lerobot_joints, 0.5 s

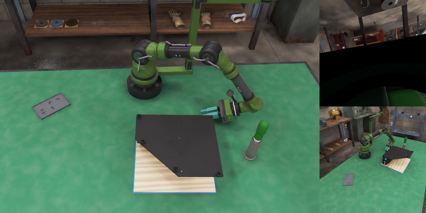R joints -59 66 6 74 -79 140 -65, 214 258 24, -9 -93 -35, 100 -9 0, 17. Camera 1041 -29 1005, -67 7 -74, 8 100 3
{"j1.pos": -59.3, "j2.pos": 66.1, "j3.pos": 6.4, "j4.pos": 73.5, "j5.pos": -79.0, "j6.pos": 140.4, "j7.pos": -65.1, "grip.pos": 18}

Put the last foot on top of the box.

{"j1.pos": -44.1, "j2.pos": 50.7, "j3.pos": 14.5, "j4.pos": 80.0, "j5.pos": -64.2, "j6.pos": 129.4, "j7.pos": -48.7, "grip.pos": 15}
